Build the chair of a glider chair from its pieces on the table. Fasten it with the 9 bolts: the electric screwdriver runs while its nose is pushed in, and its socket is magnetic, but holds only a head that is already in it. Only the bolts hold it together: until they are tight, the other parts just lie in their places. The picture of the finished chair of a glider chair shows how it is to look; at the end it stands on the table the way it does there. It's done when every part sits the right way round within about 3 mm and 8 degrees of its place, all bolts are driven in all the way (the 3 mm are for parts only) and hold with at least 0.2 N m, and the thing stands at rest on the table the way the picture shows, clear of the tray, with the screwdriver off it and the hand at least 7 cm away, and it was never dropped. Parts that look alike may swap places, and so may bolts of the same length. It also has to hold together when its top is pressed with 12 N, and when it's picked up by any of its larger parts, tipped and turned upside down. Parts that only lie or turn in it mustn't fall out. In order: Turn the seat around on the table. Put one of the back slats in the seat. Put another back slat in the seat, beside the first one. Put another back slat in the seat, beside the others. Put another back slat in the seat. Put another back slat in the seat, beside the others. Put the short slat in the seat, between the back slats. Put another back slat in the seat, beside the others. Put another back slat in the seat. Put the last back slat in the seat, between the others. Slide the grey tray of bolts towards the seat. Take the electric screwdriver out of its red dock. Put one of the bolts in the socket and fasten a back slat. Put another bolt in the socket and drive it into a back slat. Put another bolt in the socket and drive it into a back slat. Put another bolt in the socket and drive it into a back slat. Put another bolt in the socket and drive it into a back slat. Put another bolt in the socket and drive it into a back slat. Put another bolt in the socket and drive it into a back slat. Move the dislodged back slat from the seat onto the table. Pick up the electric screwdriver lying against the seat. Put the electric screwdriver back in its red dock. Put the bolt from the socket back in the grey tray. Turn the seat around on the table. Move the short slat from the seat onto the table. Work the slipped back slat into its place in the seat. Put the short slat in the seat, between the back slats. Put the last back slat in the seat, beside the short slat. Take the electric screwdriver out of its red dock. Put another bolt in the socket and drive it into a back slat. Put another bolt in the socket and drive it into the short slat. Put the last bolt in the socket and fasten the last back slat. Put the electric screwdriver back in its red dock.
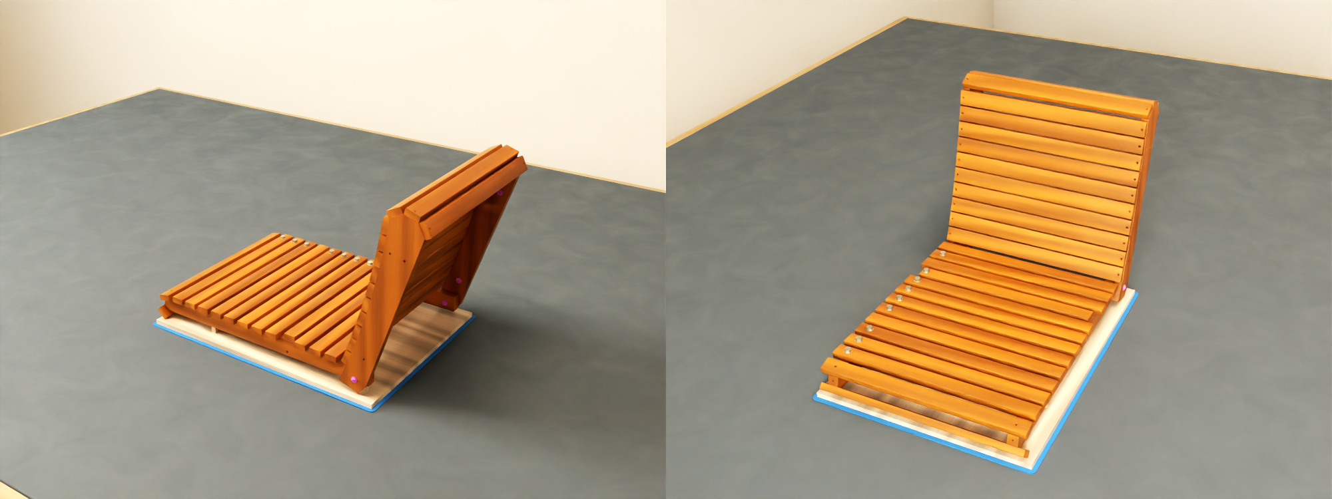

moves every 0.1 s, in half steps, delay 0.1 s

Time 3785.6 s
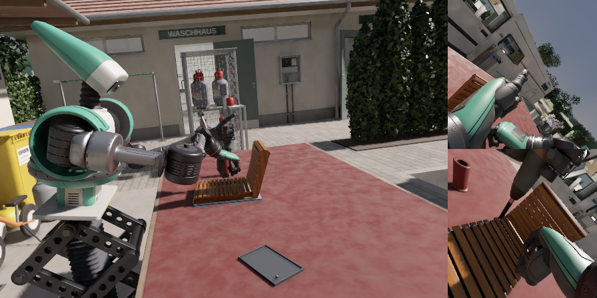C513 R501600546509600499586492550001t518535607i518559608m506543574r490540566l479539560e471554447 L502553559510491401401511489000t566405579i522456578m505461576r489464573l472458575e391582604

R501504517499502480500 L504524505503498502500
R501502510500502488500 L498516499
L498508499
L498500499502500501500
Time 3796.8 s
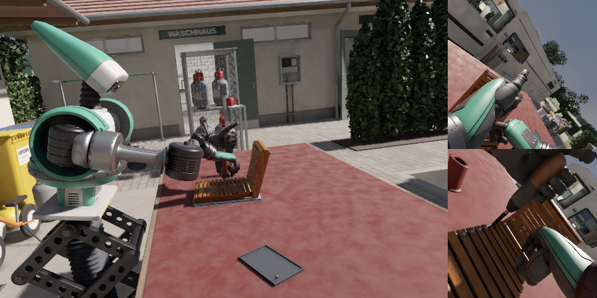C513 R502601550524597498585480548001t518535607i518559608m506543574r490540566l479539560e470554453 L504563560512496401401510487000t566405579i522456578m505461575r489464573l472458575e391584603

L498504499
L498504499
L498504499
hold
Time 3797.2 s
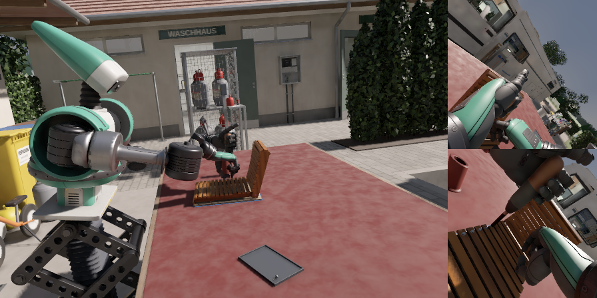C513 R502601550524597498585480548001t518535607i518559608m506543574r490540566l479539560e470554453 L504564560512496401401510487000t566405579i522456578m505461575r489464573l472458575e391584602

hold
hold
hold
hold
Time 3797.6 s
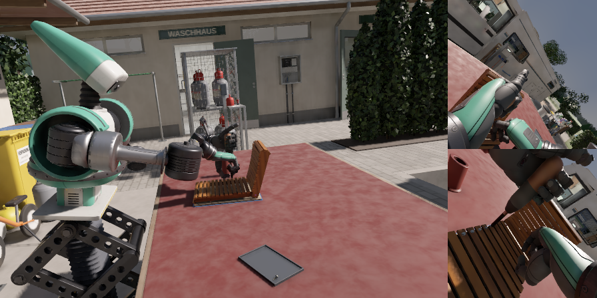C513 R502601550524597498585480548001t518535607i518559608m506543574r490540566l479539560e470554453 L503564560512497401401510487000t566405579i522456578m505461575r489464573l472458575e391584602

hold
hold
hold
hold
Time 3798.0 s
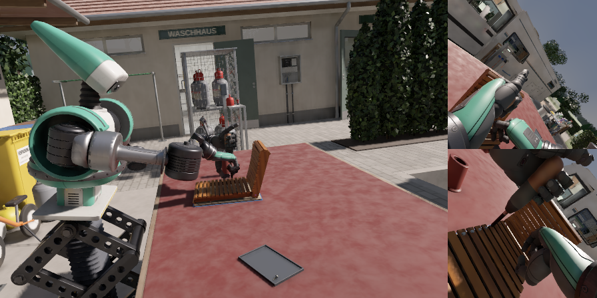C513 R502601550524597498585480548001t518535607i518559608m506543574r490540566l479539560e470554453 L503564560512497401401510487000t566405579i522456578m505461575r489464573l472458575e391584603

hold
hold
hold
hold
